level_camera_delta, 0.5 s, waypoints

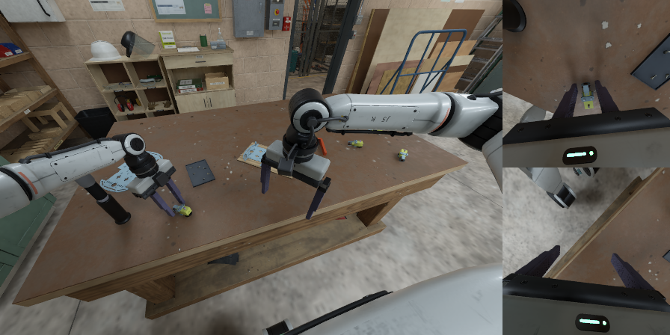R 97 385 280, 0 100 0, -80 0 60, 128. L -269 510 342, 22 97 -9, 38 0 92, 44. Base. Head -18 43. Camera 529, 0 68 73, 100 0 0

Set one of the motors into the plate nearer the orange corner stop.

R500500500 L500500500500500500456 E500500
